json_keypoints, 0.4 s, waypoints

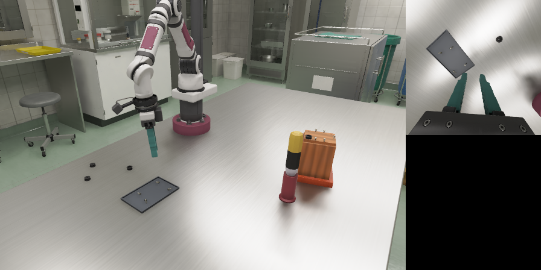R 162 -390 108, 5 7 -100, -70 71 2, 30. Camera 745 -935 530, -53 73 -43, 81 59 0
{"arm": {"points": [156.3, -398.3, 227.4, 179.4, -407.8, 107.4, 144.4, -372.2, 108.2]}}

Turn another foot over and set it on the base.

{"arm": {"points": [30.4, -476.8, 190.7, 76.5, -485.6, 77.5, 58.5, -439.0, 77.6]}}
